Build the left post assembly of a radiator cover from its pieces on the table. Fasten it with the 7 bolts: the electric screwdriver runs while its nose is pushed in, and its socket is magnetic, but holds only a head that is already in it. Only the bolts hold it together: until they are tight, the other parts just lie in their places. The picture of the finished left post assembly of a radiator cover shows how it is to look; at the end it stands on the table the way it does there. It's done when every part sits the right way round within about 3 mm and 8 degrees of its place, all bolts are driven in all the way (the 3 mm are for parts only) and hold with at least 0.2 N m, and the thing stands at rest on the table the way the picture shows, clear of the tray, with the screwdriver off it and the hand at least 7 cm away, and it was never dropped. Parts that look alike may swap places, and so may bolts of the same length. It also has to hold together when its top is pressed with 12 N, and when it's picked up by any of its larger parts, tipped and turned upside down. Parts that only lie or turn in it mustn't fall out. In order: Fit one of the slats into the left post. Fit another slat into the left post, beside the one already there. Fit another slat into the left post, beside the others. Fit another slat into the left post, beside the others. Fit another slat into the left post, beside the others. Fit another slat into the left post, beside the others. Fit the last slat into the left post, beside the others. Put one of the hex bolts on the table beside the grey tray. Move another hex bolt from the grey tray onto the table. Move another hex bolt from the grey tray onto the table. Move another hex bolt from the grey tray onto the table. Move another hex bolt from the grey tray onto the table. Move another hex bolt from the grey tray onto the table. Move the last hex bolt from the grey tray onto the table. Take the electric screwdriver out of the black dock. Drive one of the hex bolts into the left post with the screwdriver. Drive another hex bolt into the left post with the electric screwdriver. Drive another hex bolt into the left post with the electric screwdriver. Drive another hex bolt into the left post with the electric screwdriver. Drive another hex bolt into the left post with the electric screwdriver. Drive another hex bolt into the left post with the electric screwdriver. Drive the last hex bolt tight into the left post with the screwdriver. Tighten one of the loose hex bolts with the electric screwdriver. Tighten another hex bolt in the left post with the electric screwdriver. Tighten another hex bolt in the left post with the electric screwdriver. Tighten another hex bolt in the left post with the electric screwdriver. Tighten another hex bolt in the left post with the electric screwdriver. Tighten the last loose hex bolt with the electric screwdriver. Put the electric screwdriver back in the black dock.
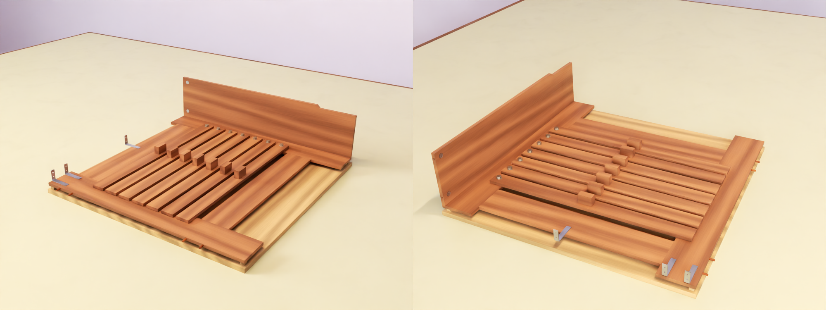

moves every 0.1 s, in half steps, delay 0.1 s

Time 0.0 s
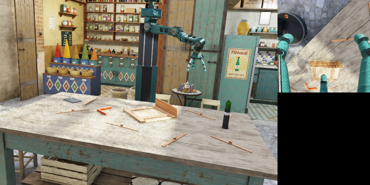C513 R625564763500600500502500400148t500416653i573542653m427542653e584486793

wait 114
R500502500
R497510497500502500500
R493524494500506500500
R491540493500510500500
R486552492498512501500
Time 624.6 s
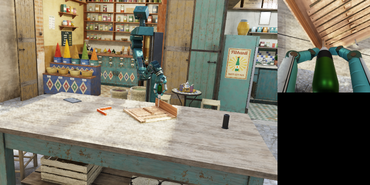C513 R549613727498600499413499549025t500481651i519511651m482511651e514588791

R500500500t502523487m535494480
Rt502523487i464480472m535494480
Rt502523487i464480472m535494480
Rt502523488i464480473m535494480
Rt502523487i464480473m535494480
Rt502523487m535494480
Rt502523487i464480472m535494480
Rt502523487i464480472m535494480
Rt502523487i464480472m535494480
Rt502523487i464480473m535494480
Rt502523487i464480473m535494480
Rt502523487i464480472m535494480
Rt502523487i464480472m535494480
Rt502523487i464480472m535494480
Rt502523487i464480473m535494480
Rt502523487i464480473m535494480
Rt502523487i464480472m535494480
Rt502523487i464480472m535494480
Rt502523487i464480472m535494480
Rt502523487i464481473m535494480
Rt502523487i464481473m535494480
Rt502523487i464480472m535494480
Rt502523487i464480472m535494480
R500494500t502523487i464480472m535494480
R500492500t502523487i464481473m535494480
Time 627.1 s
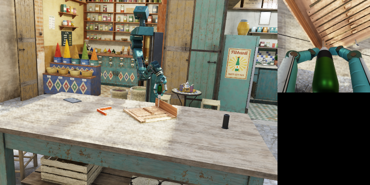C513 R549614727498600499413499549025t500481651i519511651m482511651e514588791

R500494500500498500500t502523487i464481473m535494480
R498498501500496500500t502523487i464480472m535494480
R498500501500496500500t502523487i464480472m535494480
Rt502523487i464481472m535494480
R501500502t502523487i464481473m535494480
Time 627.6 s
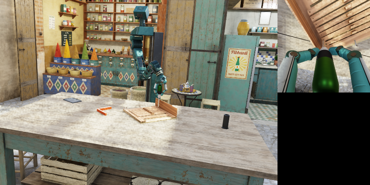C513 R549613727498600499412499547025t500481651i519511651m482511651e514587790

R501500502t502523487i464481472m535494480
R500502500t502523487i464481472m535494480
Rt502523487i464481472m535494480
Rt502523487i464481472m535494480
Rt502523487i464481472m535494480
Rt502523487i464481472m535494480
Rt502523487i464481472m535494480
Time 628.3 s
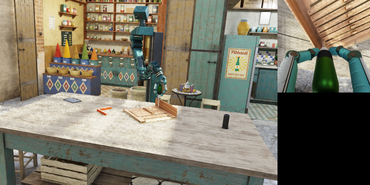C513 R549614727498600499412499547025t500481651i519511651m482511651e514588790

Rt502523487i464481472m535494480
Rt502523487i464481472m535494480
Rt502523487i464481472m535494480
Rt502523487i464481472m535494480
Rt502523487i464481472m535494480
Rt502523487i464481472m535494480
Rt502523487i464481472m535494480
Rt502523487i464481472m535494480
Rt502523487i464481472m535494480
Rt502523487i464481472m535494480
Rt502523487i464481472m535494480
Rt502523487i464481472m535494480
Rt502523487i464481472m535494480
Rt502523487i464481472m535494480
Rt502523487i464481472m535494480
Rt502523487i464481472m535494480
Rt502523487i464481472m535494480
R499498503t502523487i464481472m535494480
R500498504t502523487i464481472m535494480
R500500504t502523487i464481472m535494480
Rt502523487i464481472m535494480
R500502500t502523487i464481473m535494480
R500502500t502523487i464481473m535494480
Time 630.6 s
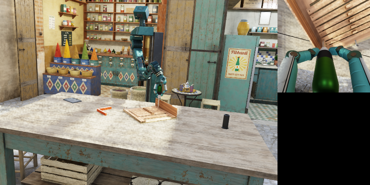C513 R549614727498600499412499547025t500481651i519511651m482511651e514588791

R501504502t502523487i464481472m535494480
R499504503t502523487i464481472m535494480
Rt502523487i464481473m535494481
Rt502523487i464481473m535494480
Rt502523487i464481473m535493480
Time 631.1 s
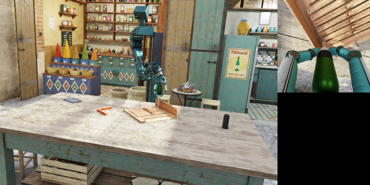C513 R549615728498600499412499547025t500481651i519511651m482511651e514588791

Rt502523487i464481473m535493480
Rt502523487i464481473m535493480
Rt502523487i464481473m535493480
Rt502523487i464481473m535493480
Rt502523487i464481473m535493480
Rt502523487i464481473m535493480
Rt502523487i464481473m535493480
Rt502523487i464481473m535493480
Rt502523487i464481473m535493480
Rt502523487i464481473m535493480
Rt502523487i464481473m535493480
Rt502523487i464481473m535493480
Rt502523487i464481473m535493480
Rt502523487i464482473m535493480
Rt502523487i464482473m535493480
Rt502523487i464481473m535493480
Rt502523487i464481473m535493480
Rt502523487i464482473m535493480
Rt502523487i464482473m535493480
Rt502523487i464482473m535493480
Rt502523487i464482473m535493480
Rt502523487i464482473m535493480
Rt502523487i464482473m535493480
R498502501t502523487i464482473m535493480
Rt502523487i464482473m535493480
R499502503t502523487i464482473m535493480
Rt502523487i464482473m535493480
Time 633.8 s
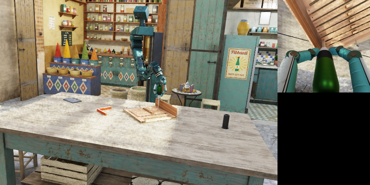C513 R548615728499600499412499547025t500481651i519511651m482511651e514588791

Rt502523487i464482473m535493480
Rt502523487i464482473m535493480
Rt502523487i464482473m535493480
Rt502523487i464482473m535493480
Rt502523487i464482473m535493480
Rt502523487i464482473m535493480
Rt502523487i464482473m535493480
Rt502523487i464482473m535493480
Rt502523487i464482473m535493480
Rt502523487i464482473m535493480
Rt502523487i464482473m535493480
Rt502523487i464482473m535493480
Rt502523487i464482473m535493480
Rt502523487i464482473m535493480
Rt502523487i464482473m535493480
Rt502523487i464482473m535493480
Rt502523487i464482473m535493480
Rt502523487i464482473m535493480
Rt502523487i464482473m535493480
Rt502523487i464482473m535493480
Rt502523487i464482473m535493480
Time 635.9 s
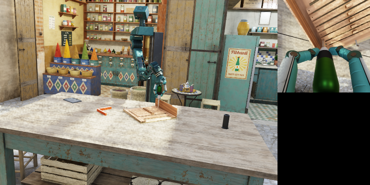C513 R548615728499600499412499547025t500481651i519511651m482511651e514589792

Rt502523487i464482473m535493480
R499500503t502522487i464482473m535493480
Rt502522487i464482473m535493480
Rt502522487i464482473m535493480
R499498503t502522488i464482474m535493480
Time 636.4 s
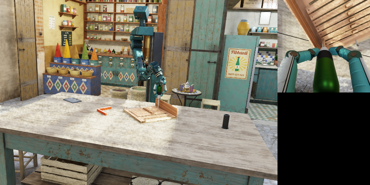C513 R548615728498600499412499547025t500481651i519511651m481511651e513589792

Rt502522488i464482474m535493480
Rt502522488i463482473m535493480
Rt502522488i463482473m535493480
Rt502522488i463482473m535493480
Rt502522488i464482474m535493480
Rt502522488i464482474m535493480
Rt502522488i463482473m535493480
Rt502522488i463482473m535493480
Rt502522488i463482473m535493480
Rt502522488i463482473m535493479
Rt502522488i463482473m535493479
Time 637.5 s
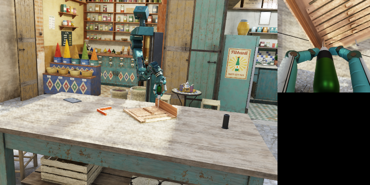C513 R548615728498600499412499547025t500481651i519511651m481511651e513589792

Rt502522488i463482473m535493479
Rt502522488i463482473m535493479
Rt502522488i463482473m535493479
Rt502522488i463482473m535493479
Rt502522488i463482473m535493479
Rt502522488i463482473m536493479
Rt502522488i463482473m536493479
Rt502522488i463482473m536493479
Rt502522488i463482473m536493479
Rt502522488i463482473m536493479
Rt502522488i463482473m536493479
Rt502522488i463482473m536493479
R500500500t502522488i463482473m536493479
R501502497t502522488i463482473m536493479
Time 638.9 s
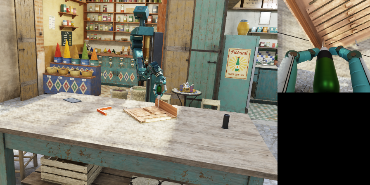C513 R548615728498600499412499547025t500481651i519511651m481511651e513589792

R501506497t502522488i463483473m536493479
R499510498t502522488i463483473m536493479
R500512500t502522488i463483473m536493479
R498512501t502522488i463482473m536493479
R498512501t502522488i463483473m536493479
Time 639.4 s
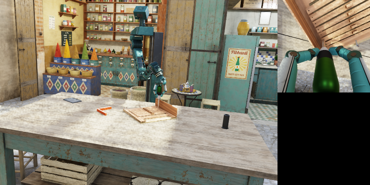C513 R548616728499600499412499547025t500481651i519511651m482511651e513589792

Rt502522489i464483474m536493480
Rt502522489i464483474m536493480
Rt502522488i463483473m536493479
Rt502522488i463482473m536493479
R500510500t502522488i463483473m536493479
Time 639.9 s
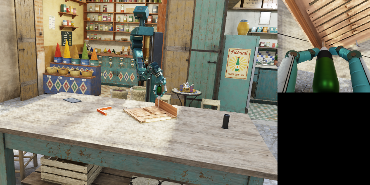C513 R548616728499600499412500547025t500481651i519511651m482511651e513589792

Rt502522488i463483473m536493479
Rt502522488i463483473m536493479
R499508503t502522488i463483473m536493479
Rt502522488i463483473m536493479
R501510502t502522488i463483473m536493479
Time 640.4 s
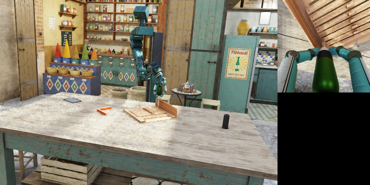C513 R548616728499600499412499547025t500481651i519511651m482511651e513589792

R500510500t502522488i464483474m536493479
Rt502522488i464483474m536493479
Rt502522488i464483474m536493479
Rt502522488i463483473m536493479
R498510501t502522488i463483473m536493479
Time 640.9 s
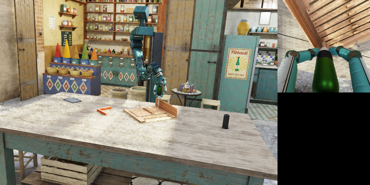C513 R549617728499600499412499547025t500481651i519511651m482511651e513589792

Rt502522488i464483474m536493479
Rt502522488i464483474m536493479
Rt502522488i464483474m536493479
Rt502522488i463483473m536493479
R500510500t502522488i463483473m536493479
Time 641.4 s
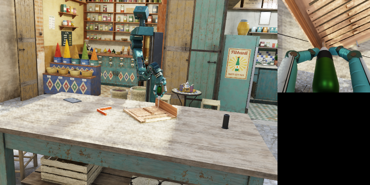C513 R548617728499600499412499547025t500481651i519511651m482511651e513589792

Rt502522488i464483474m536493479
R500508500t502522488i464483474m536493479
R500504500t502522488i464483474m536493479
R500500500t502522488i463483474m536493479
R498498501t502522488i463483473m536492479
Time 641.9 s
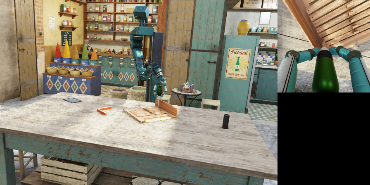C513 R549617728499600499412499547025t500481651i519511651m482511651e513589792

R499496503t502522488i463483474m536492479
Rt502522488i463483474m536492479
Rt502522488i464483474m536492479
Rt502522488i463483474m536492479
Rt502522488i463483473m536492479
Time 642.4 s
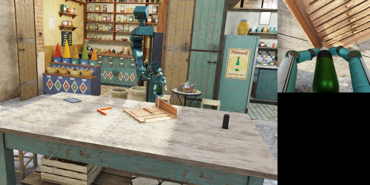C513 R548616728498600499412499547025t500481651i519511651m482511651e514589792

Rt502522488i463483473m536492479
Rt502522488i463483474m536492479
Rt502522488i464483474m536492479
Rt502522488i463483474m536492479
Rt502522489i463483474m536492479
Rt502522489i463483474m536492479
Rt502522489i463483474m536492479
Rt502522488i463483474m536492479
Rt502522488i463483474m536492479
Rt502522488i463483474m536492479
Rt502522488i463483473m536492479
Rt502522488i463483474m536492479
Rt502522488i463483474m536492479
Rt502522488i463483474m536492479
Rt502522488i463483474m536492479
Rt502522488i463483474m536492479
Rt502522488i463483474m536492479
Rt502522488i463483474m536492479
Rt502522488i463483474m536492479
Rt502522488i463483474m536492479
Rt502522488i463483474m536492479
R500498500t502522488i463483473m536492478
Rt502522488i463483473m536492478
R500496500t502522488i463483474m536492479
R498492501t502522488i463483474m536492479
R498486501t502522488i463483474m536492479
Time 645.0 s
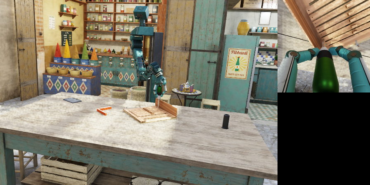C513 R548616728498600499412499547025t500481651i519511651m481511651e514589792

R501478502t502522488i463483472m536492478
R500474504t502522488i462483472m536492478
R500472504t502522488i463483473m536492479
R499474503t502522488i463483473m536492478
R499478503t502522488i463483473m536492479
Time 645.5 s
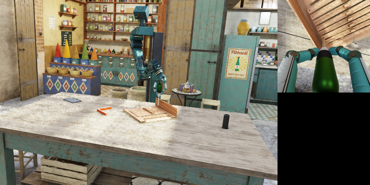C513 R548610728498600499412499547025t500481651i519511651m481511651e514587790

R499484503t502522488i463483473m536492479
R501492502t502522488i463483473m536492479
Rt502522488i463483473m536492479
Rt502522488i463483473m536492479
Rt502522488i463483473m536492479
Rt502522488i463483473m536492479
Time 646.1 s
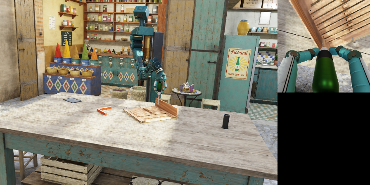C513 R548608729498600499412499547025t500481651i519511651m481511651e514587789

Rt502522488i463483473m536492478
Rt502522488i463483473m536492478
Rt502522488i463483473m536492479
Rt502522488i463483473m536492479
Rt502522488i463483473m536492478
Rt502522488i463483473m536492478
Rt502522488i463483473m536492478
Rt502522488i463483473m536492478
Rt502522488i463483473m536492478
Rt502522488i463483473m536492478
Rt502522488i463483473m536492478
Rt502522488i463483473m536492478
Rt502522488i463483473m536492478
Rt502522488i463483473m536492478
Rt502522488i463483473m536492478
Rt502522488i463483473m536492478
Rt502522488i463483473m536492478
Rt502522488i463483473m536492478
Rt502522488i463483473m536492478
Rt502522488i463483473m536492478
Rt502522488i463483473m536492478
Rt502522488i463483473m536492478
Rt502522488i463483473m536492478
Rt502522488i463483473m536492478
Rt502522488i463483473m536492478
Rt502522488i463483473m536492478
Rt502522488i463483473m536492478
Rt502522488i463483473m536492478
Rt502522488i463483473m536492478
Rt502522488i463483473m536492478
Rt502522488i462483473m536492478
Rt502522488i462483473m536492478
Rt502522488i463483473m536492478
Rt502522488i463483473m536492478
Rt502522488i463483473m536492478
Rt502522488i462483473m536492478
Rt502522488i462483473m536492478
Rt502522488i463483473m536492478
Rt502522488i463483473m536492478
Rt502522488i463483473m536492478
Rt502522488i462483473m536492478
Rt502522488i462483473m536492478
Rt502522488i463483473m536492478
Rt502522488i463483473m536492478
Rt502522488i463483473m536492478
Rt502522488i462483473m536492478
Rt502522488i462483473m536492478
R496488500t502522488i463483473m536492478
R488474496t502522488i463484473m536492478
R470470488497502499500t502522488i463483473m536492478
R445476478496502495500t502522488i462483473m536492478
R419486472496502495500t502522488i462483473m536492478
